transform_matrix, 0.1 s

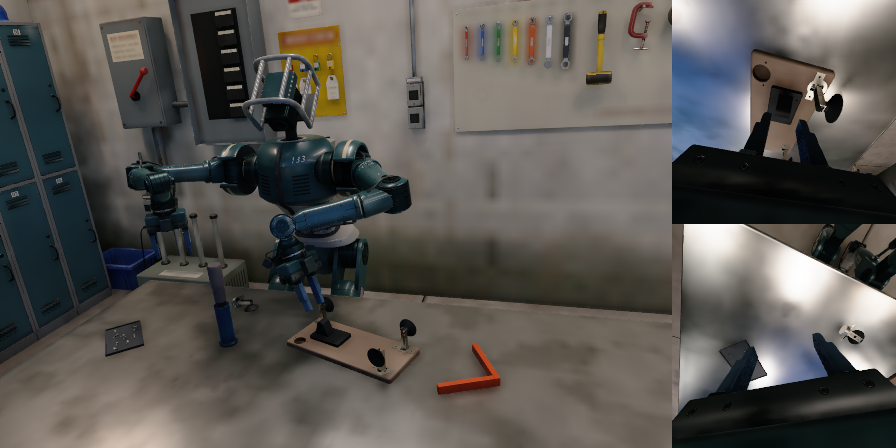R 429 -231 183, 0 0 -100, -59 81 0, 78. L 500 243 99, 12 35 -93, -96 28 -2, 36. Base. Camera 1489 745 677, -87 -37 -32, -36 93 -10
right matrix: -0.811 -0.585 0.000 0.429 -0.585 0.811 0.002 -0.231 -0.001 0.002 -1.000 0.183; gripper: 0.078
left matrix: -0.252 -0.960 0.123 0.500 -0.892 0.280 0.354 0.243 -0.374 -0.020 -0.927 0.099; gripper: 0.036
base: 0.000 0.000 0.000

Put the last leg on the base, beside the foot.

right matrix: -0.811 -0.585 -0.001 0.429 -0.585 0.811 0.002 -0.231 0.000 0.002 -1.000 0.183
left matrix: -0.245 -0.965 0.090 0.490 -0.953 0.256 0.161 0.217 -0.178 -0.046 -0.983 0.118
